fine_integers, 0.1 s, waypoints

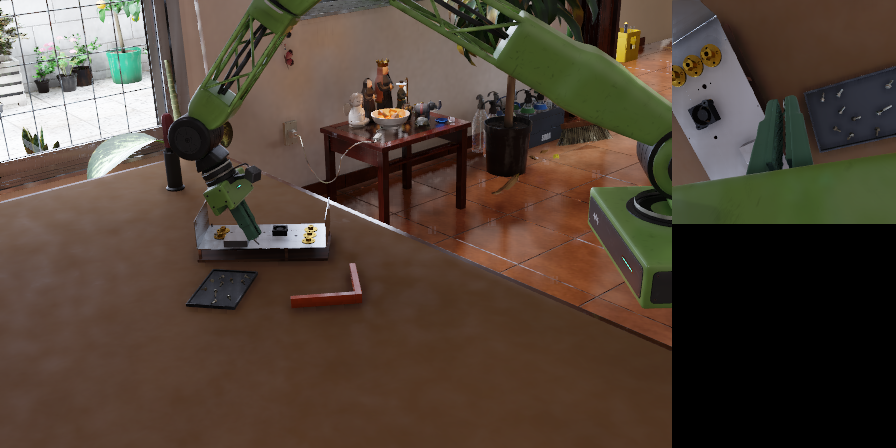R 848 -91 66, -43 10 -90, 23 97 0, 6. Base. Camera 609 1386 725, 5 -92 -39, -100 -4 -4
84756,-9130,6640,-3080,-26688,-691,612,0,0,0

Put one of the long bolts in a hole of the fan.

83615,-11128,7085,-5528,-27887,-857,478,66,-70,7
